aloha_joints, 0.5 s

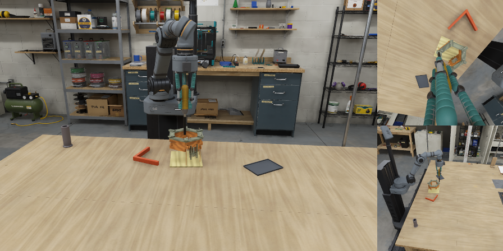R joints -5 -22 23 66 -36 109 11, 556 191 290, 2 0 -100, -31 -95 -1, 30. Torso joints 679. Base. Camera 1675 315 595, -94 -9 -33, -10 100 0
[-0.094, -0.391, 0.404, 1.154, -0.624, 1.910, 0.186, 0.23, 0.679, 0.000, 0.000, 0.000]

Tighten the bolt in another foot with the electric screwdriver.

[-0.091, -0.419, 0.387, 1.229, -0.582, 1.826, 0.253, 0.16, 0.679, 0.000, 0.000, 0.000]
